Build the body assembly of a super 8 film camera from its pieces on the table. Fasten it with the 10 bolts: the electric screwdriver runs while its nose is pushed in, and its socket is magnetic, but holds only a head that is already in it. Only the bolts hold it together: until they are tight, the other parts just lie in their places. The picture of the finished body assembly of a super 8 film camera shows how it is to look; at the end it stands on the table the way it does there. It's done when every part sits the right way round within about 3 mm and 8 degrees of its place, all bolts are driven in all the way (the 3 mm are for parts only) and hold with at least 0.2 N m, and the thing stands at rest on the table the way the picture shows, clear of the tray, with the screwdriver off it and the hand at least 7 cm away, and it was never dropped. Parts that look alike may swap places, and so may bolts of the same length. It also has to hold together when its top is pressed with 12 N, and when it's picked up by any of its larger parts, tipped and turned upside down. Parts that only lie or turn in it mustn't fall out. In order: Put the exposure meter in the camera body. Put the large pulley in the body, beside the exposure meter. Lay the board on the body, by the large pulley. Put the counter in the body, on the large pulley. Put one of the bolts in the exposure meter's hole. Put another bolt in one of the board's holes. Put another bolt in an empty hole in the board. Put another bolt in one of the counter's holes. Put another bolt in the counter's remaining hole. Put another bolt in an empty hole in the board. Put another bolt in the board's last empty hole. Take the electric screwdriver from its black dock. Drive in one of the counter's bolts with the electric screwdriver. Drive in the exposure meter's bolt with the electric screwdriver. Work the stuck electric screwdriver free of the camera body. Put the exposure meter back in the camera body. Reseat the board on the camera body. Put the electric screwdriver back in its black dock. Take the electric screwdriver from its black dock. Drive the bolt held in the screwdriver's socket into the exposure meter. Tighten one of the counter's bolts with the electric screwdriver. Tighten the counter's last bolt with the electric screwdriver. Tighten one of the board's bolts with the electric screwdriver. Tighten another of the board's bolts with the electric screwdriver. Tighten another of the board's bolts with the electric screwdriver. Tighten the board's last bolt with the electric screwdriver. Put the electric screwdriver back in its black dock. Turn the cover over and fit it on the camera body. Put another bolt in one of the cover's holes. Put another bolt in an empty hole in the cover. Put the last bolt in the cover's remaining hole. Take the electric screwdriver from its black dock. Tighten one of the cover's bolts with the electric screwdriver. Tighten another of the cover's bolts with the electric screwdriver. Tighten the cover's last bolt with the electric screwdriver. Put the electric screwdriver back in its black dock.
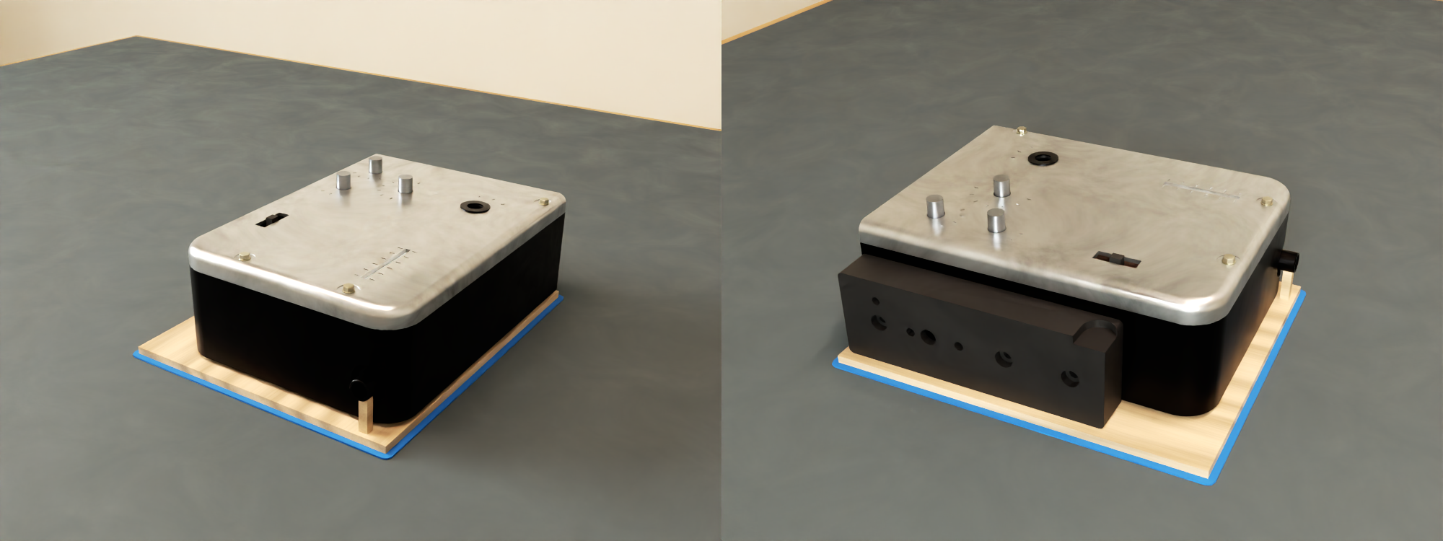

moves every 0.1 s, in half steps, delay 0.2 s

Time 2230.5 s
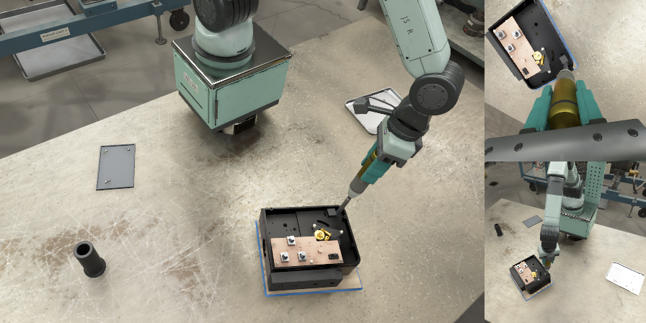C553 R578652359484599494525509596033e540544405

R492496503492498491500
R494496501493498493500
hold
R502498499
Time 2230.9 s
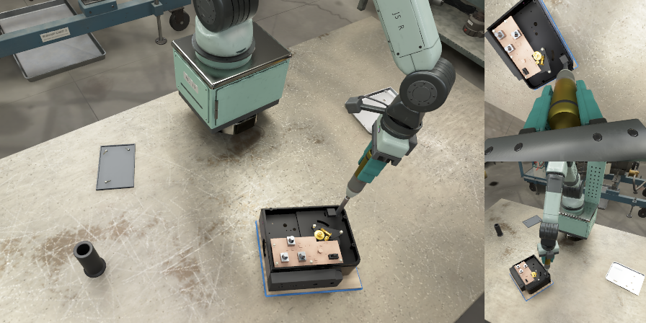C553 R576652359489599493525509596033e537542406

R506500499496500500500
R511500498495500503500
R512502497496500505500
R510500496496500505500
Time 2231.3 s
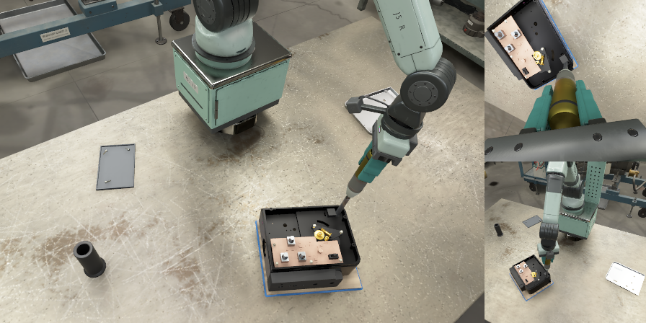C553 R577652359487599494525509596033e537542406

R509500499
R504498500
R498500501492498495500
R494496501492498491500
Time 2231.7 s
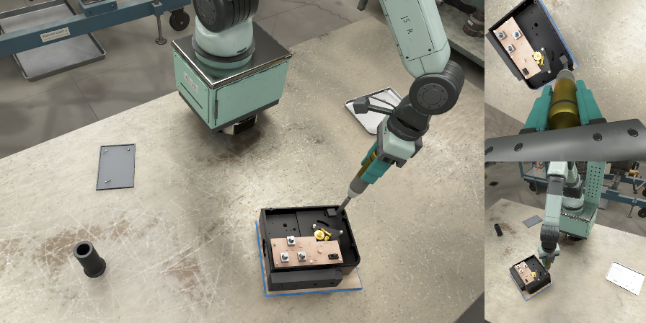C553 R578652359484599494525509596033e540544405

R494496501492498491500
R496496500493500493500
R497496499494500494500
R499498498
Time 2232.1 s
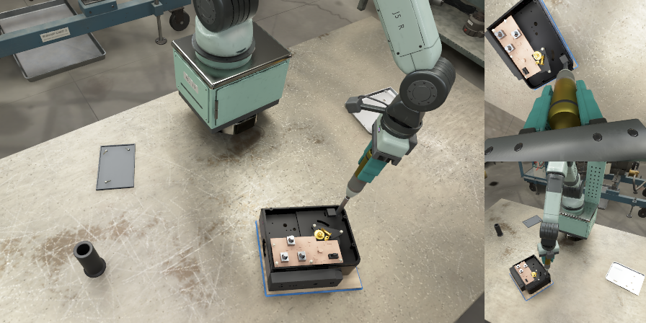C553 R576652359489599493525509596033e537541406

R507500496496500500500
R510500496495500503500
R506500499
hold
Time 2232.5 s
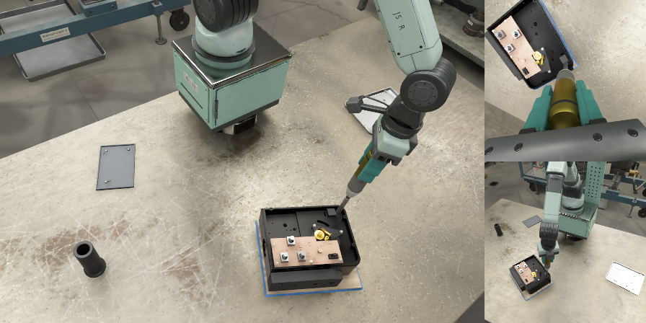C553 R577652359488599494525509596033e537542406

R502498499
hold
hold
hold
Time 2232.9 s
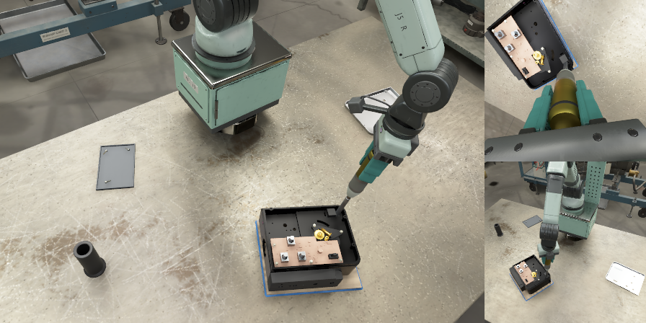C553 R577652359488599494525509596033e538542406

hold
hold
hold
hold
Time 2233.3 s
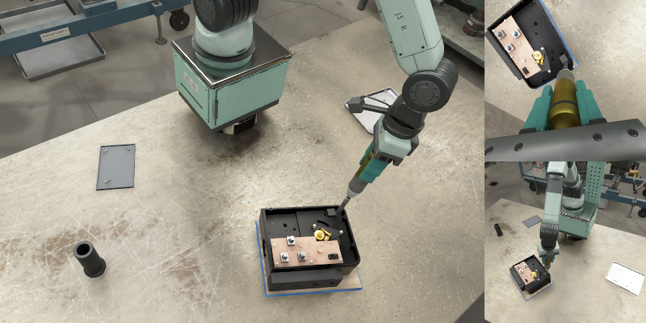C553 R577652359488599494525509596033e538542406

hold
hold
hold
R503500501
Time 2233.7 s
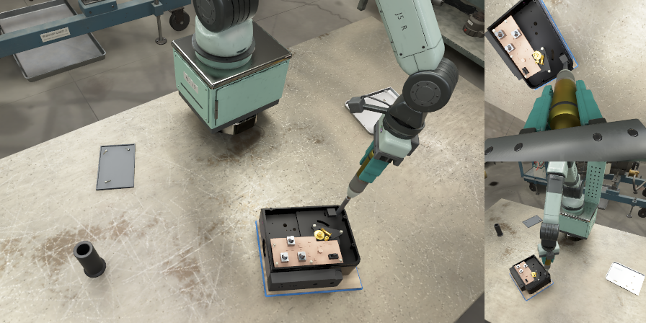C553 R577652359487599494525510596033e538542406

R506502501495500503500
R509504499497500507500
R507504500
R506502501495498503500
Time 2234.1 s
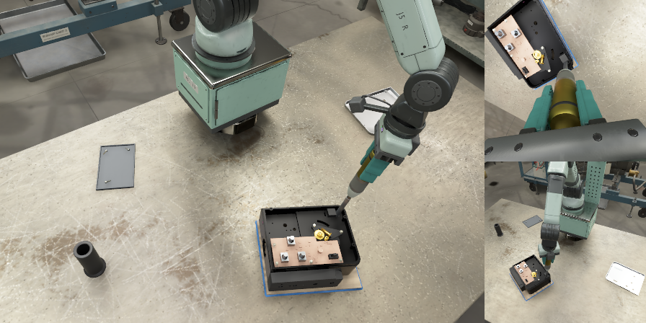C553 R578652359487599493525510596033e538542406

R499500503496498500500
R495500503494498494500
R492500503493500493500
R492500503496500493500
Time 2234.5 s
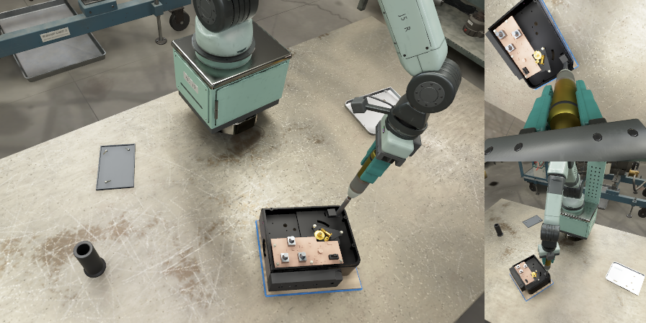C553 R577652359487599493525510596033e539543406

R494500501494500494500
R497502502495500496500
R504502500497500502500
R509504499496500505500
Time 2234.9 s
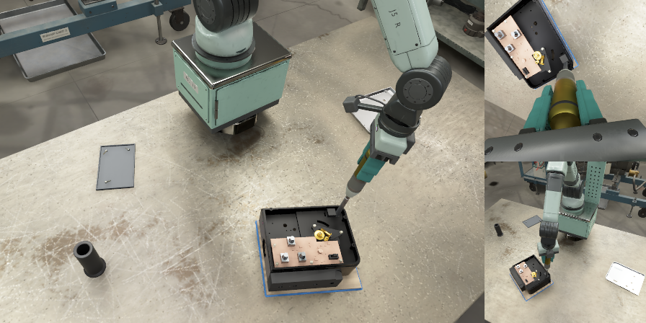C553 R576652359490599492526510596033e536541406

R512504500497498507500
R511504498497498507500
R509502499
hold
